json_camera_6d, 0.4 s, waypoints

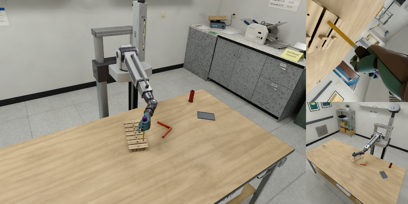R -107 177 1348, -82 37 -44, 57 65 -51, 0, tips 36 64 102, 19 31 73, 5 29 74, -8 26 68, -20 27 67. Base. Camera 1815, 6 -83 -55
{"arm": {"position": [-0.107, 0.177, 1.348], "rotation": [-0.099, 0.666, 0.740, 0.568, 0.648, -0.507], "gripper": 0.000, "thumb": [0.036, 0.064, 0.102], "index": [0.019, 0.031, 0.073], "middle": [0.005, 0.029, 0.074], "ring": [-0.008, 0.026, 0.068], "little": [-0.020, 0.027, 0.067]}, "base": [0.000, 0.000, 0.000]}

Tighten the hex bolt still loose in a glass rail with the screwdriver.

{"arm": {"position": [-0.107, 0.178, 1.348], "rotation": [-0.107, 0.665, 0.739, 0.562, 0.654, -0.506], "gripper": 0.000, "thumb": [0.034, 0.065, 0.102], "index": [0.020, 0.031, 0.067], "middle": [0.005, 0.029, 0.074], "ring": [-0.008, 0.026, 0.063], "little": [-0.018, 0.028, 0.051]}, "base": [0.000, 0.000, 0.000]}
